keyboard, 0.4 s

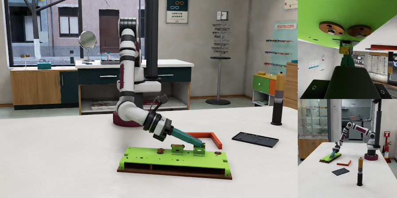R 153 325 898, 91 40 -12, 14 0 99, 0. Camera 385, 0 20 98, 100 -1 0

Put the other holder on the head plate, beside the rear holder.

> f4 w1 x1
